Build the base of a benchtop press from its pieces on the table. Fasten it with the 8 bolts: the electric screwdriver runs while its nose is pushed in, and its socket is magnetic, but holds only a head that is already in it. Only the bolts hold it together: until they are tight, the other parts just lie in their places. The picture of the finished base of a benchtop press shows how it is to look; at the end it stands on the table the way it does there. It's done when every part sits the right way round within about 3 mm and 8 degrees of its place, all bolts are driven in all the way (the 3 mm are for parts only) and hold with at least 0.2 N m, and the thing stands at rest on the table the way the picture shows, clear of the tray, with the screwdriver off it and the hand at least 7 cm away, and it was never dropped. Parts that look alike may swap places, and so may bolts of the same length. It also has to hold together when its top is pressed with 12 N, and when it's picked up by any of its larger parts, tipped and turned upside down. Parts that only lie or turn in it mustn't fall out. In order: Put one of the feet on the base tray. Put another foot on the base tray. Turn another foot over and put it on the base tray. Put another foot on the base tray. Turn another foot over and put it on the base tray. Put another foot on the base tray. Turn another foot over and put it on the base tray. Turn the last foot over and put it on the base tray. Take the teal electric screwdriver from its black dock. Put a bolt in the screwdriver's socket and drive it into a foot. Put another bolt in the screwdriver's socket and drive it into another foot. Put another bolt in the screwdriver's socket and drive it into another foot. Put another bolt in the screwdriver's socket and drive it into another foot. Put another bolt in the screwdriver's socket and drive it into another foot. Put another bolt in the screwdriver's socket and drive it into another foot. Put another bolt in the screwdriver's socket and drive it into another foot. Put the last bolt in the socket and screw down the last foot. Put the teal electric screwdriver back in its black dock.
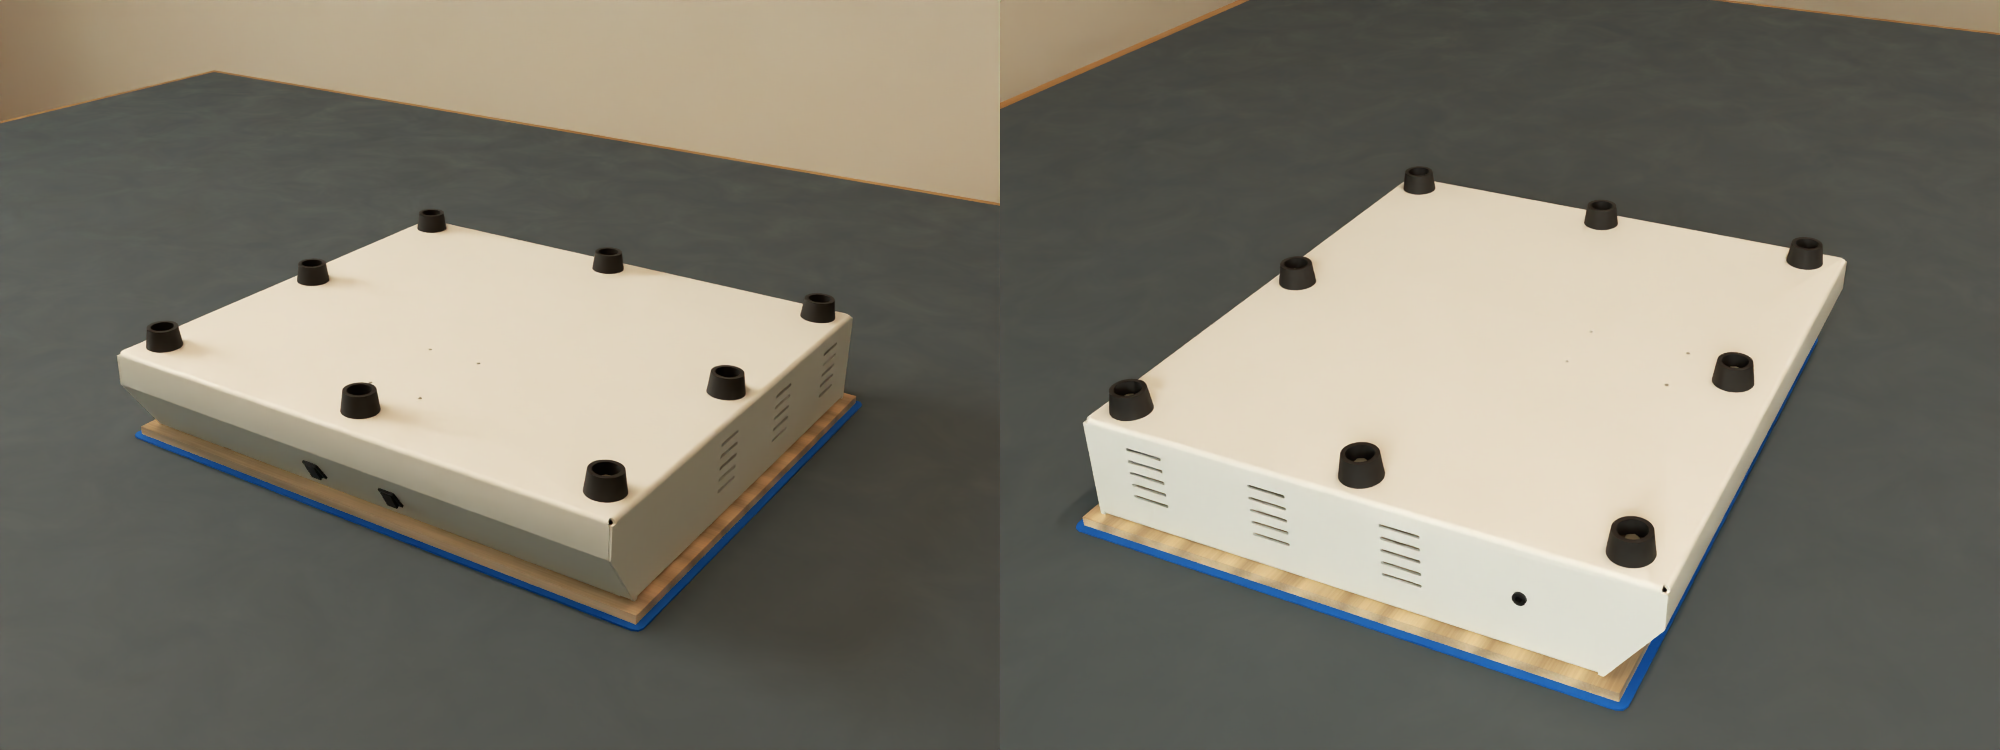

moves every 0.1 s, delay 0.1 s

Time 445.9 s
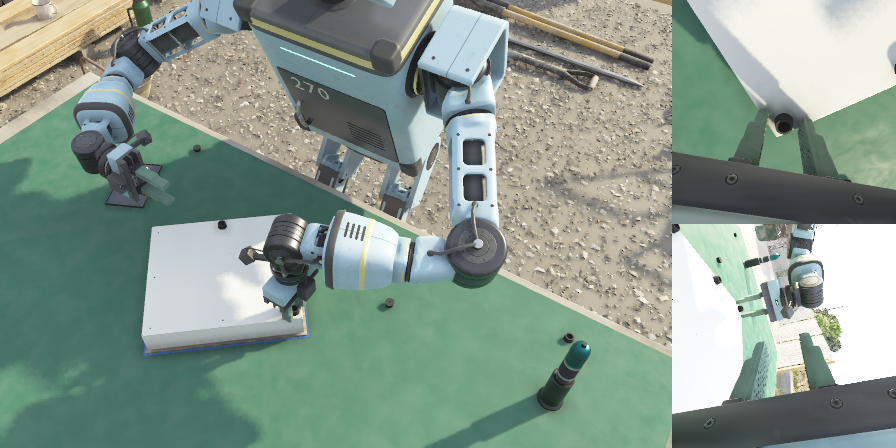C549 R417713452583500444500400500033e381702559 L480748408500600501554499584032e556691398

L500500500
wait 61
L500499500
R499499503e502503503 L502492501
R499499505 L507486502500499500500
L518485505499497498500
L529489508498495495504
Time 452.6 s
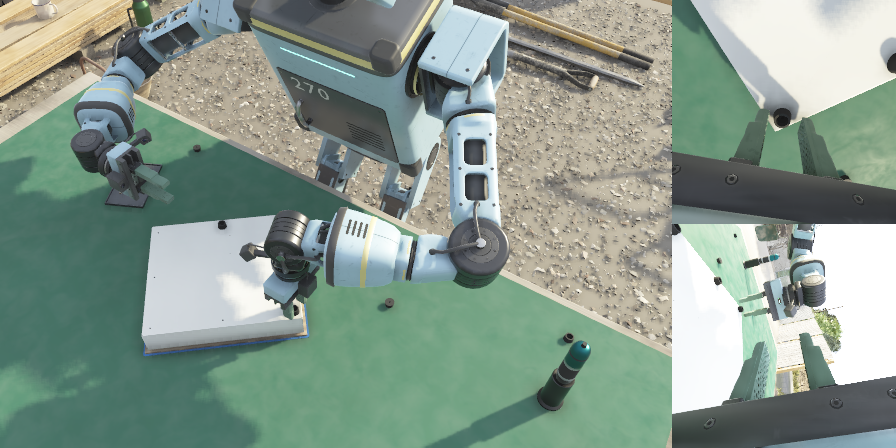C549 R417713453583500444500400500033e382703560 L481745408500600501554500584032e558689397

L536498510497492491500
L538505510497489488500
L539508510496488487500
L538508509496488488500
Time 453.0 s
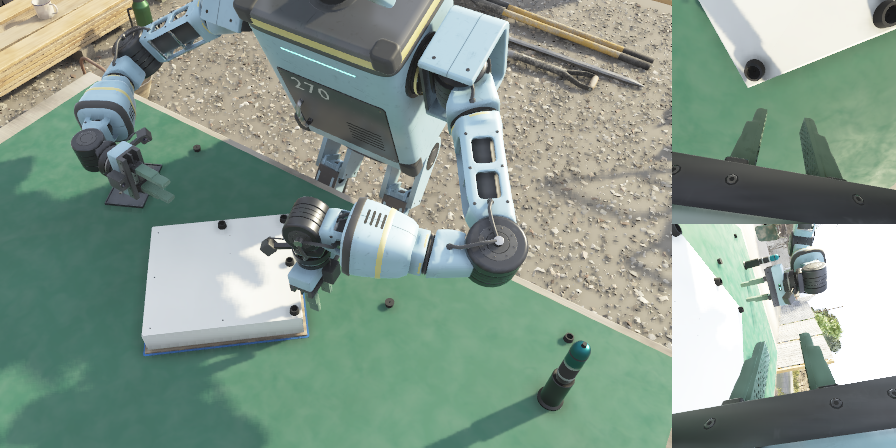C549 R417713454583500444500400500033e382703560 L498744412514599497542497591036e566689397

L538509510496488488500e510497500
L538508510496487487503e507489497
L537507510496487487500e505485496
L536507510496488488500e504486496
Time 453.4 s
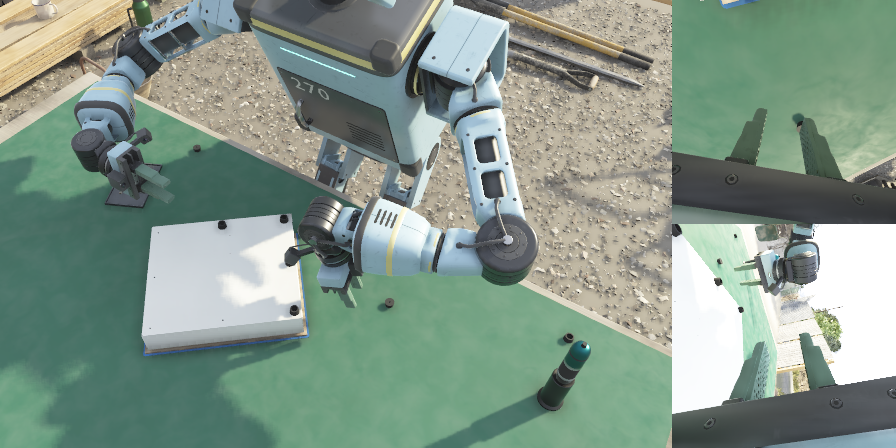C549 R417712454583500444500400500033e382703560 L514748417533594495523497597039e569685397

L532507510497490489497e503489497
L528507509498491491500e502492498
L520505506498493493500
L514503504499495495500e500496499
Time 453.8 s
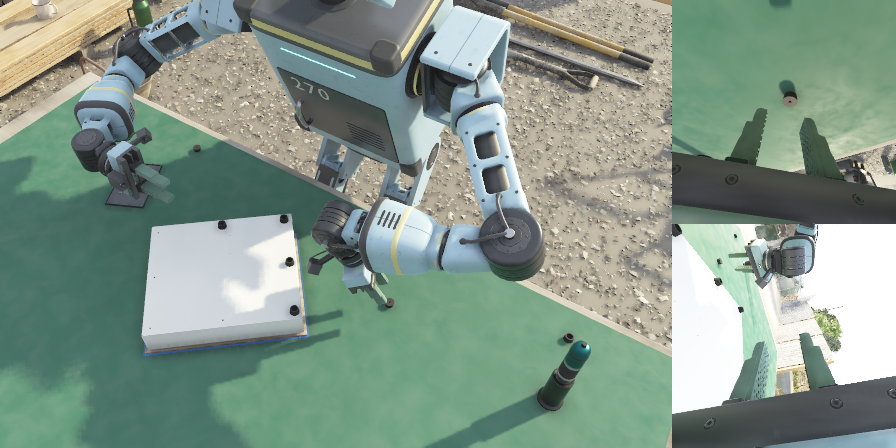C549 R417713454583500444500400500033e382703560 L527751421547588497509499600036e571682396

L507501502
hold
hold
hold
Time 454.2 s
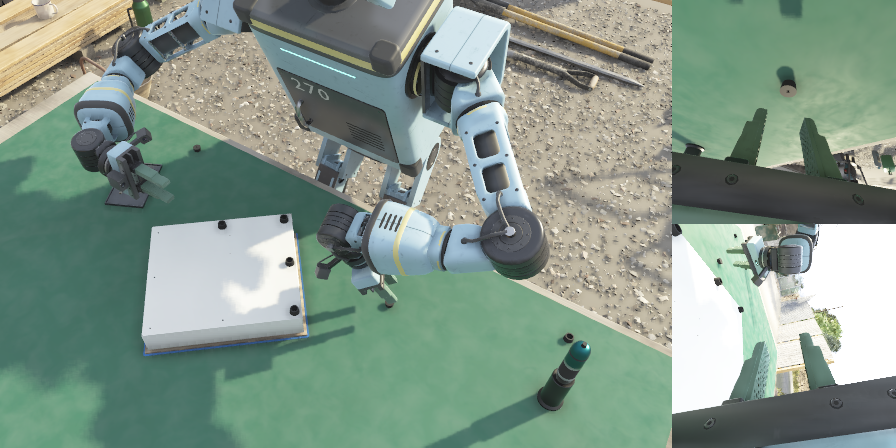C549 R417713454583500444500400500033e382703560 L529751421549587497506500600036e571681396

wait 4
L500501500
L501507500
L502512500
L501515500
L500515500
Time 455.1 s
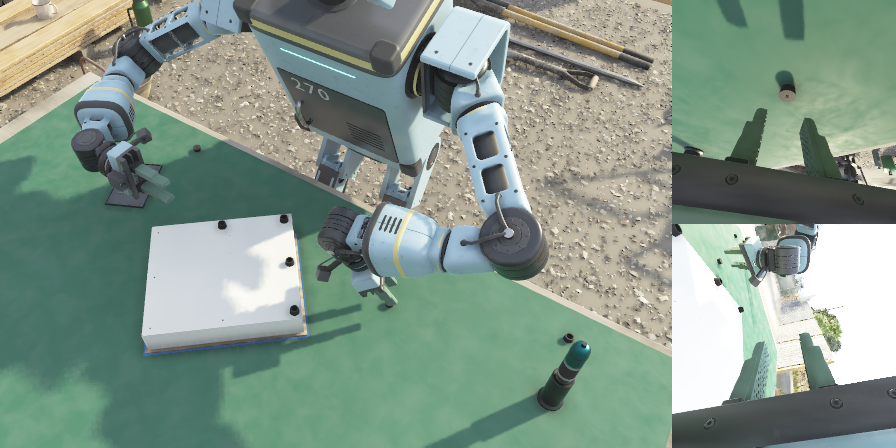C549 R417713454583500444500400500033e382703560 L530755421549587498506500600036e571683396

L500513500
L500509500
L500508499
L500507500
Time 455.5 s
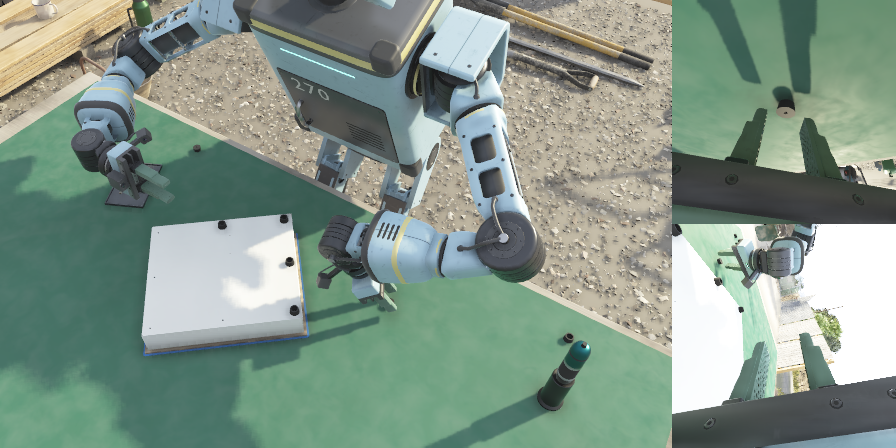C549 R417713454583500444500400500033e382703560 L530760421550587497506500600036e570685397

hold
L500501500
L500500500500500500464
hold
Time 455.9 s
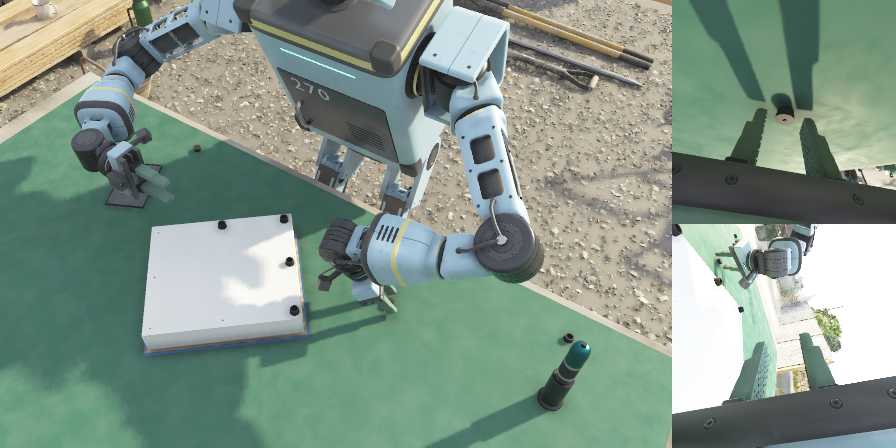C549 R417713454583500444500400500033e382703560 L530761421549587497506500600035e570686397

hold
hold
hold
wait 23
R504501497e504506498 L499494500
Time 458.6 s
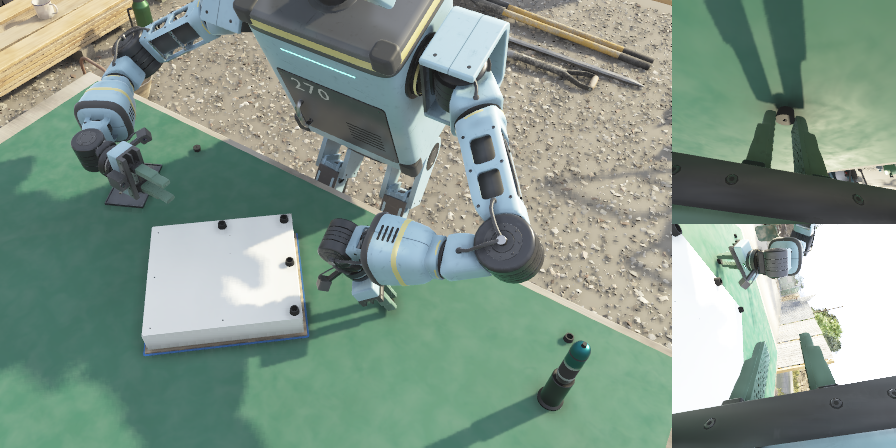C549 R417713454583500444500400500033e382703560 L530761421550587498506500600018e570686397

R511502493 L497485500
R520503488e508515491 L490478499500501502500
R528504483 L483476500501501505500
R534505479 L477478500503502509500
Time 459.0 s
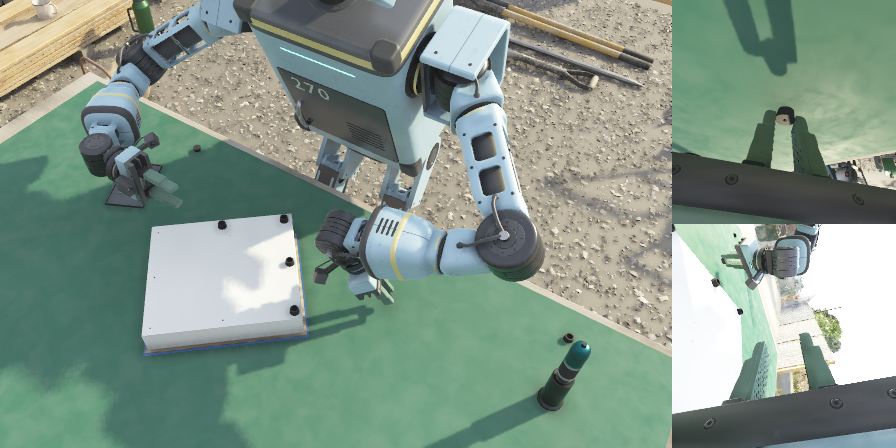C549 R425714449583500445500400500033e385709556 L526753421546589497507499600018e569682396

R538505477 L476483501505504514500
R540506476e508513477 L475487501506505517500
R539506475 L474488502506505518500
R535507477 L472489502506505517500
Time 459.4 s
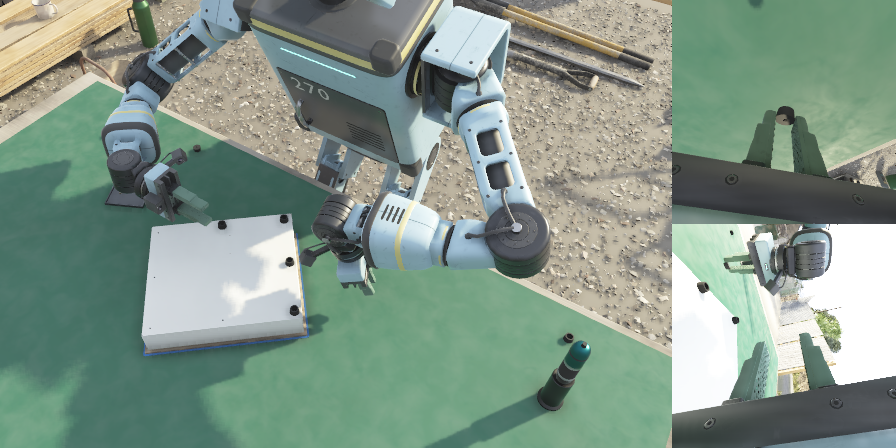C549 R442716438583500445500400500033e389715546 L515747422525597502514494599018e573679396

R531506479 L471489502506505518500e509494500
R524505484 L472489502506504518500
R517504489 L472489502506504518500
R509502494 L473489502506505517500
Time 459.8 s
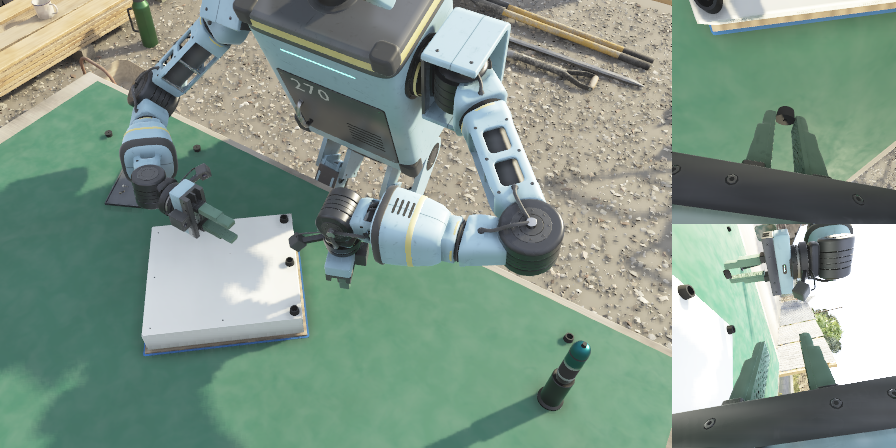C549 R452718431583500445500400500033e392719538 L503742423500599510523490597018e576677396

L472489503506505517500
L471488503506504518500
L472488502506504518500
L473487503506505518500
